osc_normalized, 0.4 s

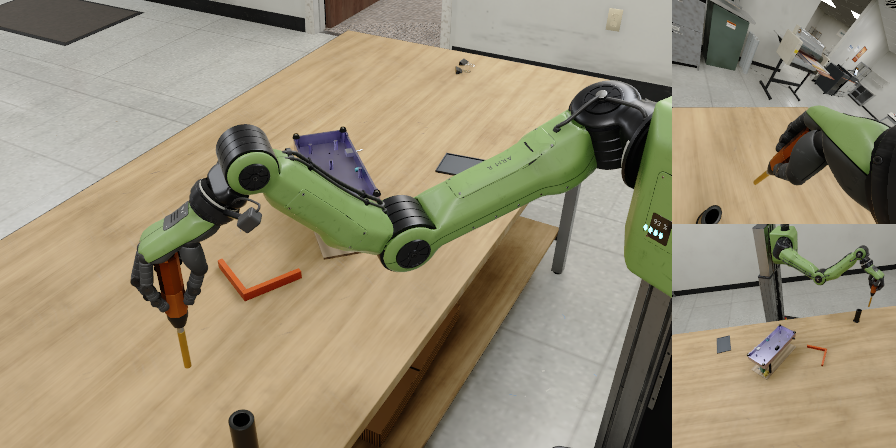R 707 -318 324, 7 0 -100, 91 -40 7, 19, tips 14 30 124, 24 62 125, 6 67 125, -10 43 56. Base. Camera 880 401 937, -42 -70 -58, -85 53 -4

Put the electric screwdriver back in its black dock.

[-0.145, 0.204, -0.211, 0.005, 0.023, 0.063, 0.91, 0.000, 0.000, 0.000, 0.000, 0.000, 0.000, 0.000, 0.000, 0.000, 0.000, 0.000, 0.000, 0.000, 0.000, 0.000]
